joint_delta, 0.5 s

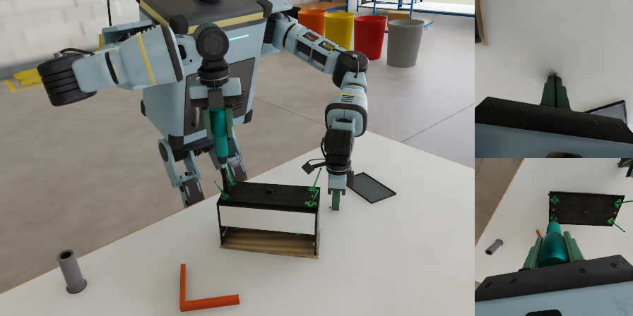R joints 117 51 -85 117 -81 98 -79, 421 -230 325, 2 -1 -100, 57 82 0, 36. L joints 88 17 -99 74 -105 70 -80, 513 86 12, 0 0 -100, -64 77 0, 2. Torso joints 467. Base. Camera 1143 -685 716, -72 50 -48, 60 80 -7

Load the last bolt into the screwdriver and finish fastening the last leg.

R497500499501497499500464 L508503506508508508505498
